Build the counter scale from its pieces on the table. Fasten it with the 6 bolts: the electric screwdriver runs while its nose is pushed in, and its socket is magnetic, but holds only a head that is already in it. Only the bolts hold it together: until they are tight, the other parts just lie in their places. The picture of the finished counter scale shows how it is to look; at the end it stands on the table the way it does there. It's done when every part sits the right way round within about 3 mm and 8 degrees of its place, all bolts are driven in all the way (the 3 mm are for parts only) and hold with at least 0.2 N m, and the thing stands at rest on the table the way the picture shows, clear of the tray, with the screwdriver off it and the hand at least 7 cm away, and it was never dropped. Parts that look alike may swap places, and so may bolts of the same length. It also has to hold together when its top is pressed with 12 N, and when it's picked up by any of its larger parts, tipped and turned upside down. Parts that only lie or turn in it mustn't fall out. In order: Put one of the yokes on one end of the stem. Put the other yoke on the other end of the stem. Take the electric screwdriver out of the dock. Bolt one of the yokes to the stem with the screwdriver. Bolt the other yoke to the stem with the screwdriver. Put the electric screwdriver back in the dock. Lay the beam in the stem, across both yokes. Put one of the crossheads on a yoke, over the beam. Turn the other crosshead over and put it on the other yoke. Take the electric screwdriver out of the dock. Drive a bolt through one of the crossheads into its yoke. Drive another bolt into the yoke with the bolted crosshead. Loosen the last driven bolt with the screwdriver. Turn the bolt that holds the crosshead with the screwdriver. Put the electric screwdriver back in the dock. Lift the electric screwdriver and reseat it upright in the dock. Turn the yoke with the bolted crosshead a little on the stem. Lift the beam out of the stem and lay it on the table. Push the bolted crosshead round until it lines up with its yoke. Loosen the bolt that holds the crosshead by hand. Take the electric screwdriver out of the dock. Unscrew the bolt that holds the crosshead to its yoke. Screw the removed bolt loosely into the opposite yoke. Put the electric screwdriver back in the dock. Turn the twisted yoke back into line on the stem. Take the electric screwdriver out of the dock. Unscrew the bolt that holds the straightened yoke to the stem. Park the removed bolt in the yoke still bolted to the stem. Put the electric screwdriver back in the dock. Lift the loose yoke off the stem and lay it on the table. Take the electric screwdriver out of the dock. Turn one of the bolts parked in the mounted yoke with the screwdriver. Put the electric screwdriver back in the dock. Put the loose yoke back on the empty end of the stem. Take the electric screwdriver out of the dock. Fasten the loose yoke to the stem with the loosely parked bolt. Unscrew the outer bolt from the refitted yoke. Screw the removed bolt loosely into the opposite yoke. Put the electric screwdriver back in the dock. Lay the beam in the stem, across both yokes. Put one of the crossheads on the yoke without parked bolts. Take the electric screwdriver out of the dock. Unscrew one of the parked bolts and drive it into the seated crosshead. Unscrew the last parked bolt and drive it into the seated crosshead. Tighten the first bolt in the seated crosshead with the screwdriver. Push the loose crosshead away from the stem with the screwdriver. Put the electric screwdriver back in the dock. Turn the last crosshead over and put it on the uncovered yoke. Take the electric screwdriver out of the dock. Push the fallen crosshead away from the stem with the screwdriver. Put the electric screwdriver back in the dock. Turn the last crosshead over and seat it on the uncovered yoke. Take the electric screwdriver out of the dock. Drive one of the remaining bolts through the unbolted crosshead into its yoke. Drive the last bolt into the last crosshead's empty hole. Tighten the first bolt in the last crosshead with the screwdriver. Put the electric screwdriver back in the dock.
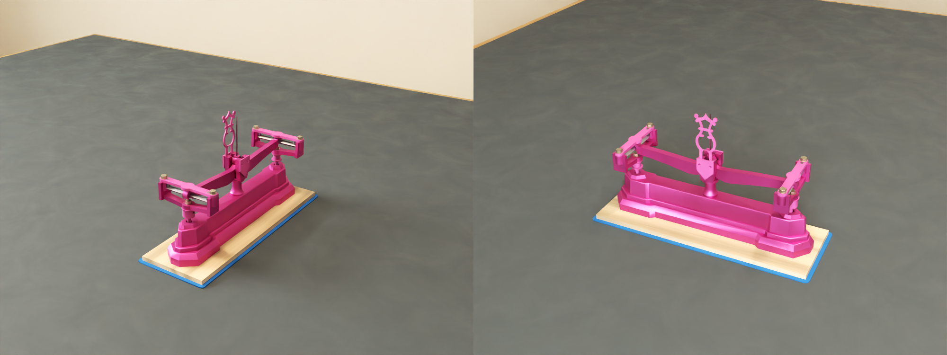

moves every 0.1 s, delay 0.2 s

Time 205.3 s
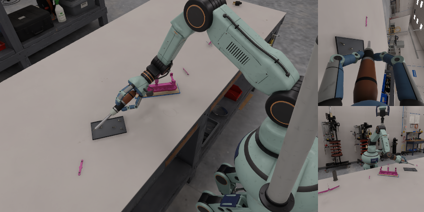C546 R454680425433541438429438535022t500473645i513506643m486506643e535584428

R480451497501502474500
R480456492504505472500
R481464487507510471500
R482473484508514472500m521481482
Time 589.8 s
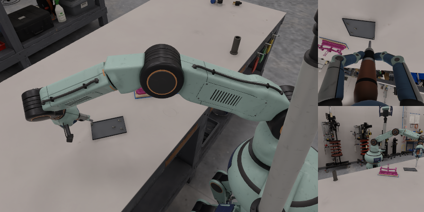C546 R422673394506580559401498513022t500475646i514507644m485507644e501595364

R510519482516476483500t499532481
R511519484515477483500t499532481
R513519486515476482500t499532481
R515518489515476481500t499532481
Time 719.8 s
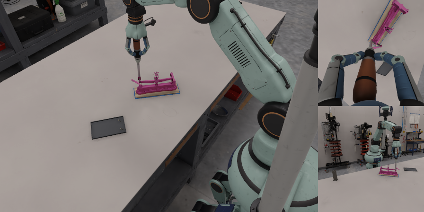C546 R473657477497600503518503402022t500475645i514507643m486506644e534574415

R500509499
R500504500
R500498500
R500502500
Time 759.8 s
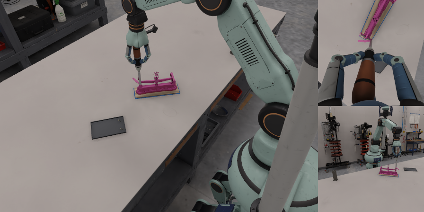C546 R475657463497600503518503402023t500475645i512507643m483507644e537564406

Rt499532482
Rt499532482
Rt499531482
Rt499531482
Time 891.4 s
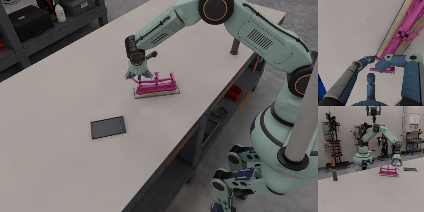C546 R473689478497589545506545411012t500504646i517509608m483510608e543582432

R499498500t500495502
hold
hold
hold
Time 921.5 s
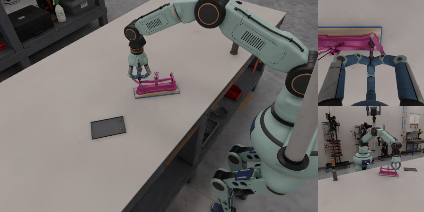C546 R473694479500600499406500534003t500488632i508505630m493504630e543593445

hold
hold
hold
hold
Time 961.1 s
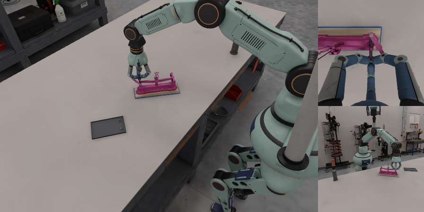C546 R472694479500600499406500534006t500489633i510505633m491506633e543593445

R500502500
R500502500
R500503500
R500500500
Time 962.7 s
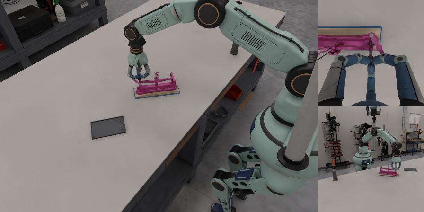C546 R472694479500600499406500534006t500489632i510505632m491506633e543593445

R500502500t500501499i499499499m502499498
Rt500503497i495497496m506496495
hold
hold
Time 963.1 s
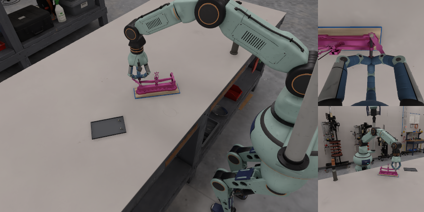C546 R472694479500600499406500534001t500492633i507504633m492505634e543593445

Ri496498497
hold
hold
hold
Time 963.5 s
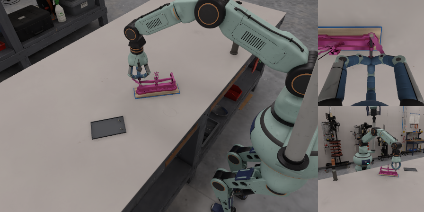C546 R472694479500600499406500534001t500492632i507504632m492505634e543593445

hold
hold
hold
Rm506496495
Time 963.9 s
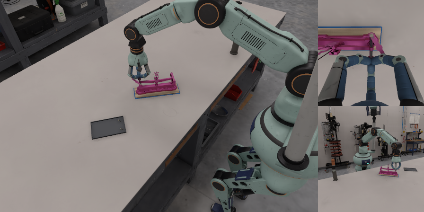C546 R472694479500600500406500534001t500492632i507504632m492505633e543593445

hold
hold
hold
hold
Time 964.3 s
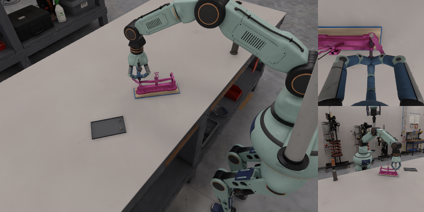C546 R472694479500600500406500534001t500492632i507504632m492505633e543593445

hold
hold
hold
hold
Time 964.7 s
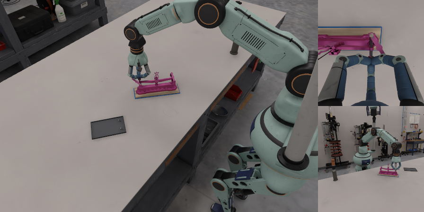C546 R472694479500600500406500534001t500492632i507504632m492505633e543593445

hold
hold
hold
hold
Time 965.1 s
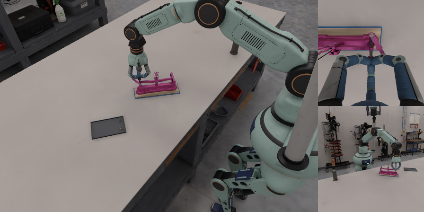C546 R472694479500600500406500534001t500492632i507504632m492505633e543593445

hold
hold
hold
hold
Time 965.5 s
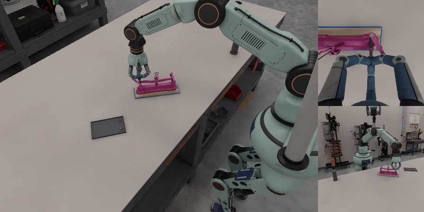C546 R472694479500600500406500534001t500492632i507504632m492505633e543593445

hold
hold
hold
hold
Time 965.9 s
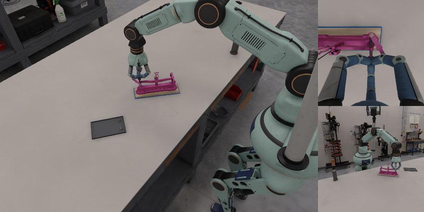C546 R472694479500600500406500534001t500492632i507504632m492505633e543593445

hold
hold
hold
hold
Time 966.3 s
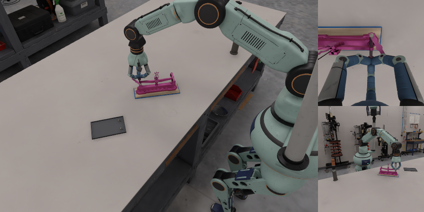C546 R472694479500600500406500534001t500492632i507504632m492505633e543593445

Rt500503499
hold
hold
hold
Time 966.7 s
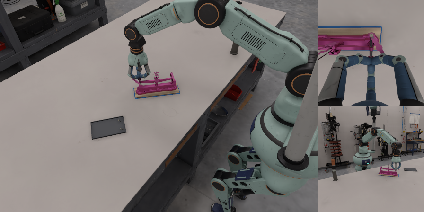C546 R472694479500600500406500534001t500492632i507504632m492505633e543593445

hold
hold
hold
hold
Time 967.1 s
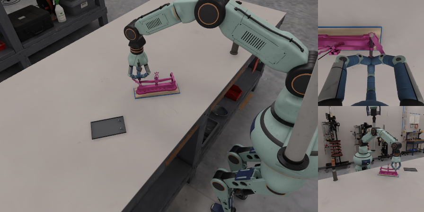C546 R472694479500600499406500534001t500492632i507504632m492505633e543593445

hold
hold
hold
hold
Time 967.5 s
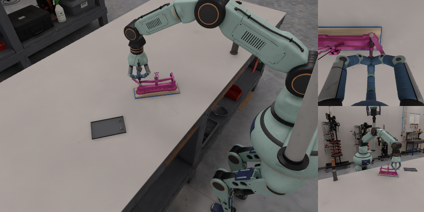C546 R472694479500600499406500534001t500492632i507504632m492505633e543593445

hold
hold
Rt500502499i497498498m505497496
Rt500501500i499499500m502499499
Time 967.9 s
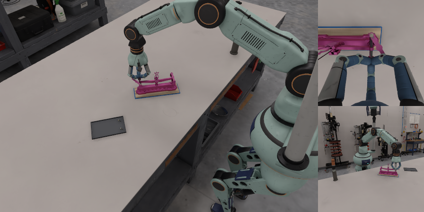C546 R472694479500600499406500534001t500492632i507504632m492505633e543593445

Rt500499500i501501500m499501500
Rt500498500i502501500m498501500
R500502500502500500500
R500501500507500501500
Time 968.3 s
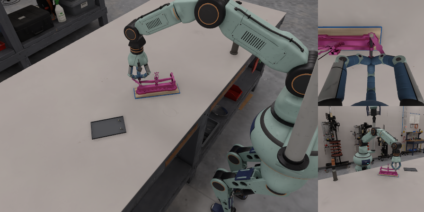C546 R472694479500600499406500534002t500491632i507504633m492505633e543593445

R500501499511500502500
R500501498509500502500
hold
Rt500499501
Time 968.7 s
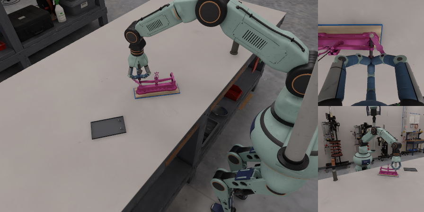C546 R472694479498599510406495533004t500490632i508505632m490506633e543589441

Ri501501501
Ri501501502
hold
hold
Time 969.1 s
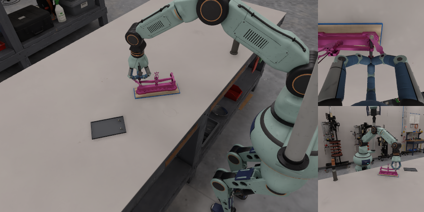C546 R472694479497599512406494533005t500490632i508505632m490506633e543588441

Rt500499501i502501501
hold
hold
hold
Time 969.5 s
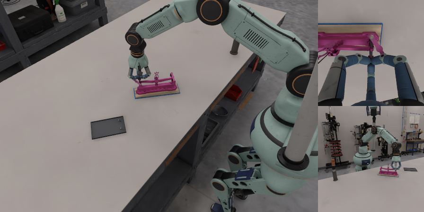C546 R472694479497599512406494533005t500490632i508505632m490506633e543588441

Ri502501502
Rt500504501i497498501m505497499
hold
Rt500499500i496498500m505497499
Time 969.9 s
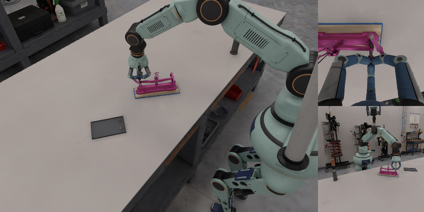C546 R472694479497599512406494533005t500490632i509505632m490506633e543588441

Rt500502498i497498497m504497496
Rt500505496i494496494m507496493
R500502500t500508494i491495492m510495491
Rt500508495
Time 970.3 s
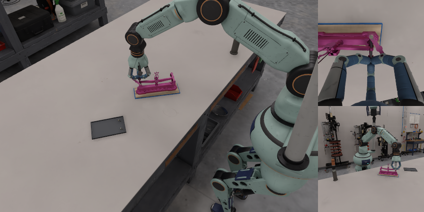C546 R472694479497599512406494533003t500490633i508504633m492504634e543588441

hold
hold
hold
hold
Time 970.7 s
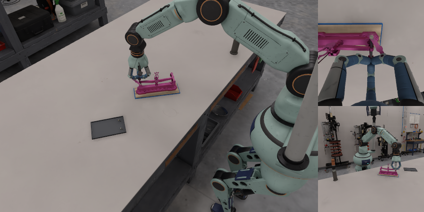C546 R472694479498599512406494533003t500491633i508504633m492505634e543588441

hold
hold
hold
hold
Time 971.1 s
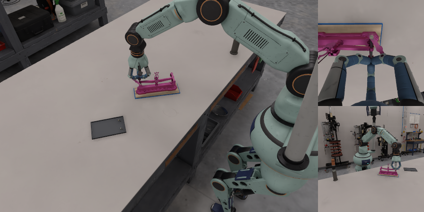C546 R472694479498599512406494533003t500491633i508504633m492505634e543588441

hold
hold
hold
hold
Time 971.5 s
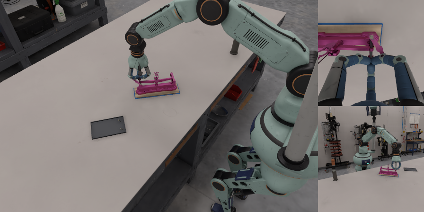C546 R472694479498599512406494533003t500491633i508504633m492505634e543588441

hold
hold
hold
hold
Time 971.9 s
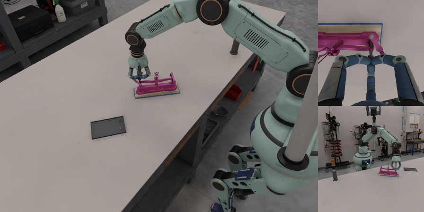C546 R472694479498599512406494533003t500491633i508504633m492505634e543588441

hold
hold
hold
hold
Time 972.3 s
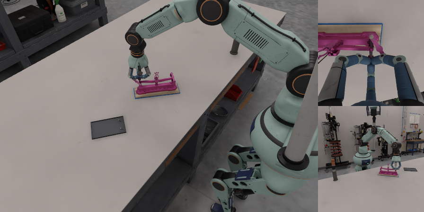C546 R472694479498599512406494533003t500491633i508504633m492505634e543588441

hold
hold
hold
hold
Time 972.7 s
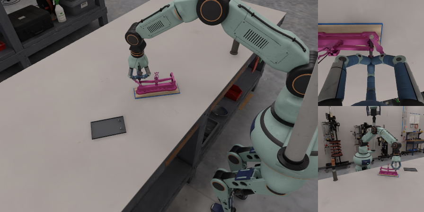C546 R472694479498599512406494533003t500491633i508504633m492505634e543588441

hold
hold
hold
hold
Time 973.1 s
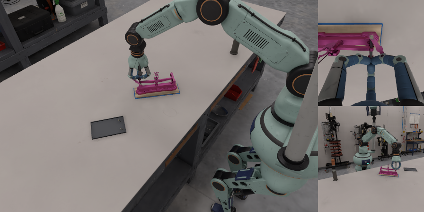C546 R472694479498599512406494533003t500491633i508504633m492505634e543588441

hold
hold
hold
Rt500507496
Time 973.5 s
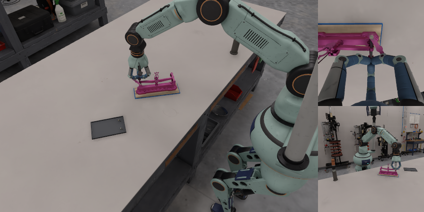C546 R472694479498599512406494533003t500491633i508504633m492505634e543588441

hold
hold
hold
hold
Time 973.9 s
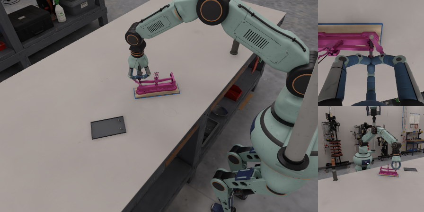C546 R472694479498599512406494533003t500491633i508504633m492505634e543588441

hold
Rm510494491
hold
hold
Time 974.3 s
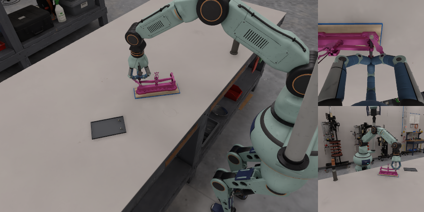C546 R472694479498599512406494533003t500491633i508504633m492505634e543588441

Rt500505497i493496495m508495494
Rt500502499i497499498m503498498
Rt500499500i501501500m499501500
Rt500497500i503502500m497502500
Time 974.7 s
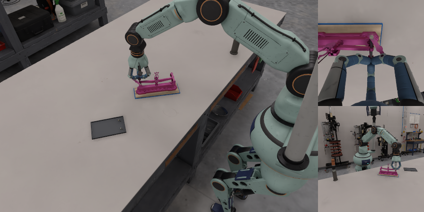C546 R472694479498599512406494533003t500491633i508504633m492505634e543588441

hold
Rm498501500
hold
R500500500
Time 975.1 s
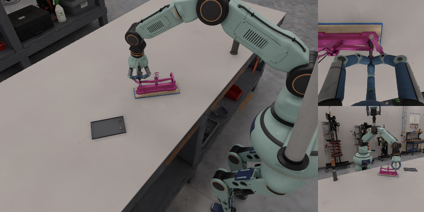C546 R472694479498599512406494533007t500489632i509505632m489506634e543589441

R500499500t500498501
R500498500
R500499500t500501500m501499499
Rt500504498i496498498m505497497
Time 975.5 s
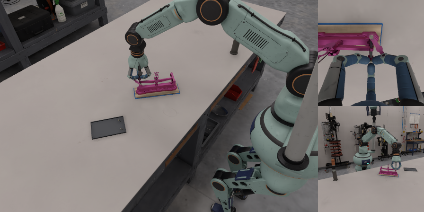C546 R472694479498599512406494533009t500487633i510506632m489506633e543588441

Rt500507496i492495494m509495493
Rt500509494i488493491m512493491
Rt500506496i492495494m509495494
Rt500498502i501502502m498502502
